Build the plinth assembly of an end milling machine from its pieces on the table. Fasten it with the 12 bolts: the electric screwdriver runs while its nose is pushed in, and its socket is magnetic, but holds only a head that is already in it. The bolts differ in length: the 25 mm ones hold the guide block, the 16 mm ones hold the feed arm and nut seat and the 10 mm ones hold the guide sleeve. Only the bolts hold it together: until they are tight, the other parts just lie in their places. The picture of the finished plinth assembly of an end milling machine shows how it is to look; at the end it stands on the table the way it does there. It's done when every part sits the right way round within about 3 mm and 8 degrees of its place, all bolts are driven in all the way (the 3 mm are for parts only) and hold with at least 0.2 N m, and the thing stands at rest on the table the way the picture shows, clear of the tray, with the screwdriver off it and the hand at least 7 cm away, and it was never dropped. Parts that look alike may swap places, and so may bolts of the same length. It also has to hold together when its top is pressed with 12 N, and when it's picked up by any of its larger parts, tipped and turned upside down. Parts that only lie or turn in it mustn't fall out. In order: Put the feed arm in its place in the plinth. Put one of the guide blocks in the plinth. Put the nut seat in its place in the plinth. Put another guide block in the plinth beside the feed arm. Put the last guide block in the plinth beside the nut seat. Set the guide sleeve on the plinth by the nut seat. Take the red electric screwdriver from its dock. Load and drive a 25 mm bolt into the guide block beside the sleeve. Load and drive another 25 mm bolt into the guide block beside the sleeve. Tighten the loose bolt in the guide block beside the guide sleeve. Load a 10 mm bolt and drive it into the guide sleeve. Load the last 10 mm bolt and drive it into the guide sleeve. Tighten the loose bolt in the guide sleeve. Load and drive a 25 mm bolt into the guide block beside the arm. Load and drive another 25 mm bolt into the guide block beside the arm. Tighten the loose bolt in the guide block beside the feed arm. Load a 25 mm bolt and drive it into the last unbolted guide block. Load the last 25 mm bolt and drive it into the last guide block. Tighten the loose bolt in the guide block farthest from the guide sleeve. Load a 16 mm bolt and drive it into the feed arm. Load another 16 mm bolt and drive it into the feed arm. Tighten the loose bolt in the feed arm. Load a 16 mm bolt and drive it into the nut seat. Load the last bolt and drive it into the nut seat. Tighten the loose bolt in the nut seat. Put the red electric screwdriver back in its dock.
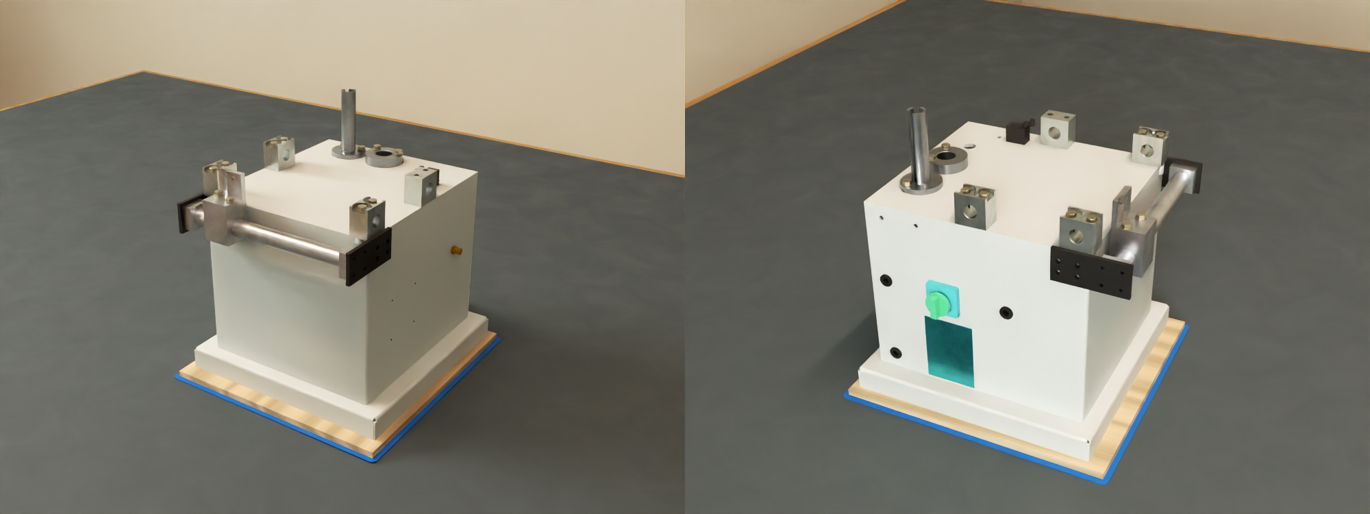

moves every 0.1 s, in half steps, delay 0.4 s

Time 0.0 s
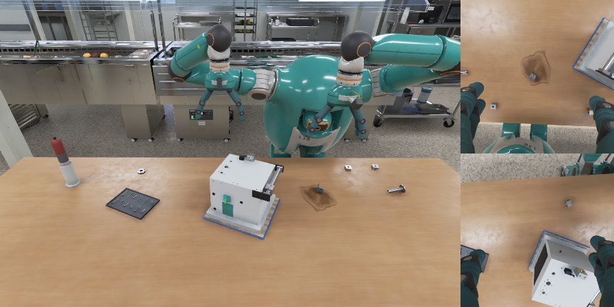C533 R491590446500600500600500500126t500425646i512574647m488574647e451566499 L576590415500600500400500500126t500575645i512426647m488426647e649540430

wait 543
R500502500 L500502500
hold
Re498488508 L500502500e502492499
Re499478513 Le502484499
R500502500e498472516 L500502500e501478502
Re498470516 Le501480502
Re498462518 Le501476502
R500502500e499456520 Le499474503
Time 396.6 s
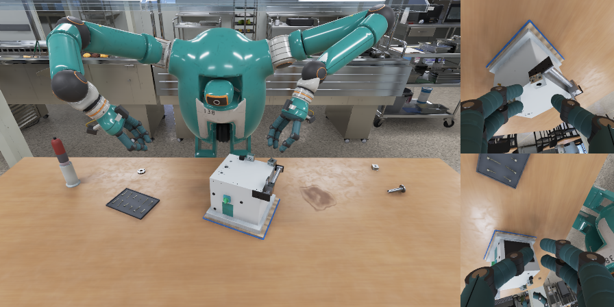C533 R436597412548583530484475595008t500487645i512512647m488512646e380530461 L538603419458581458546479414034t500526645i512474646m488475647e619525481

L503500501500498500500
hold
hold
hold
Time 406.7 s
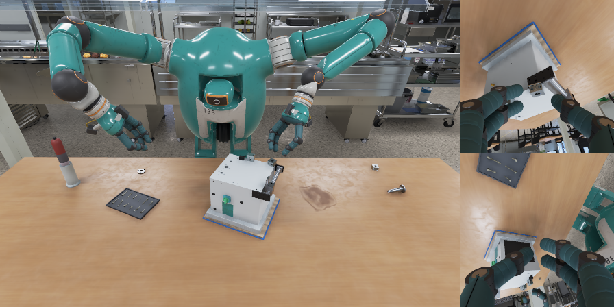C533 R436597412548582530484474595008t500487645i512512647m488512646e381530461 L538606419458580456552481417034t500526645i512474646m488475647e620526480

L488524486t500496499i500503500
L491520487m500502500
L494514492t500498500i500502500m500502500
L497508495t500498500i500502500m500502500
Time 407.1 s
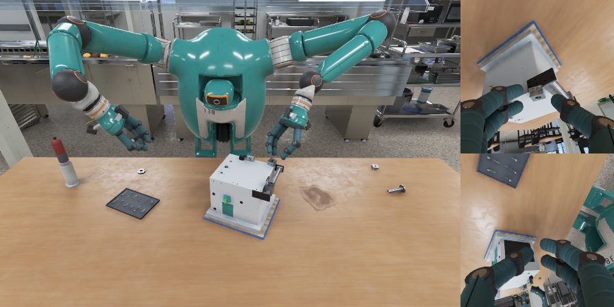C533 R436597412548582530484474595008t500487645i512512647m488512646e381530461 L536609417459580456552481417032t500524645i512475646m488476646e617527474

Lt500498500m500502500
Lt500503501i500500501m500499501
Lt500498501i500502501m500502501
Lt500497501i500504501m500503501
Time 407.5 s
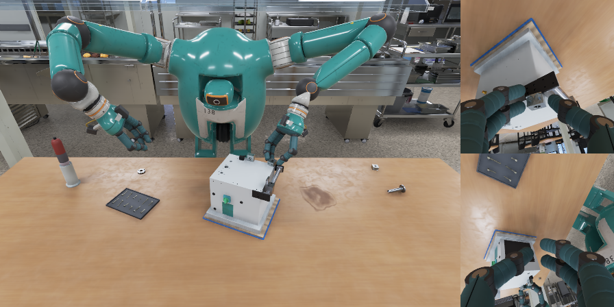C533 R436597412548582530484474595008t500487645i512512647m488512646e381530461 L535613415459580456552480417026t500521644i512478646m488479646e616529470

Li500505500m500505500
Lt500495500i500506500m500505500
Lt500495500i500506500m500505500
Lt500499500i500506500m500501500
Li500506500
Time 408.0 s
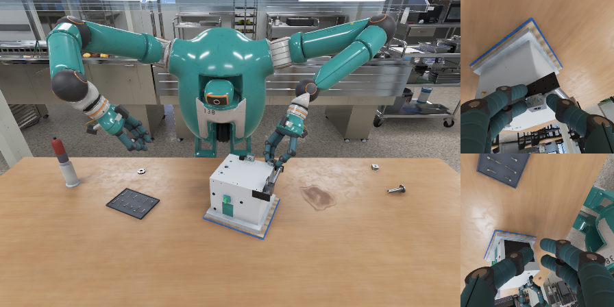C533 R436597412548582530484474595008t500487645i512512647m488512646e381530461 L535614415459580456552480417020t500518646i512481647m488482647e616529470

Li500506499
Li500506499
Li500506500
Li500502500
